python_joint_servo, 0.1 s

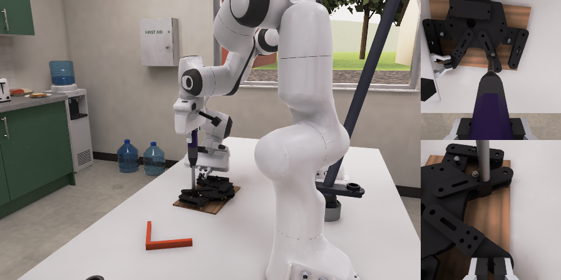R joints 9 27 13 135 93 40 24, 479 -93 50, 0 77 -64, 100 0 0, 5. L joints 32 4 8 128 -1 48 40, 471 22 239, 0 0 -100, 0 100 0, 34. Camera 18 1080 545, 33 -91 -26, -94 -34 -1
right.servo_j([0.165, 0.469, 0.233, 2.357, 1.628, 0.700, 0.419])
right.gripper.move(0.005)
left.servo_j([0.554, 0.070, 0.136, 2.240, -0.017, 0.830, 0.703])
left.gripper.move(0.034)

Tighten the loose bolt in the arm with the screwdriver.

right.servo_j([0.167, 0.476, 0.233, 2.355, 1.630, 0.697, 0.415])
right.gripper.move(0.008)
left.servo_j([0.554, 0.073, 0.135, 2.248, -0.019, 0.817, 0.703])
left.gripper.move(0.024)
